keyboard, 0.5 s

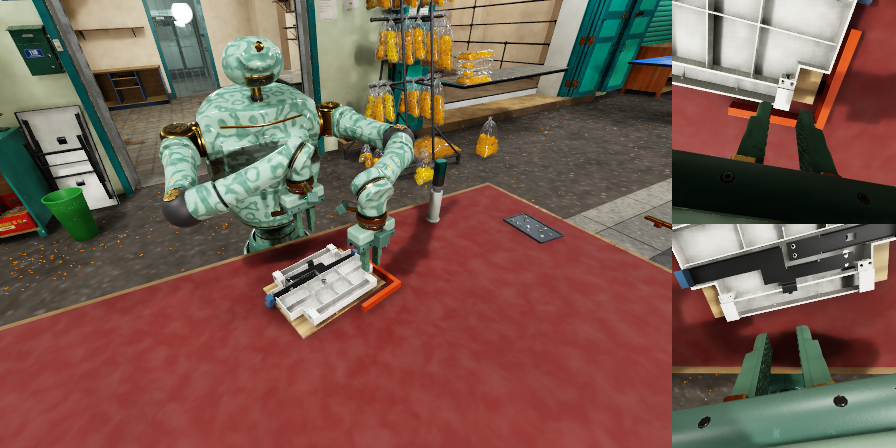R -105 466 685, 0 100 0, -79 0 -62, 25. L 64 508 580, 0 100 -1, 79 0 61, 25. Base. Camera 598, -3 55 83, 100 5 0

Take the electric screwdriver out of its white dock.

L> r12
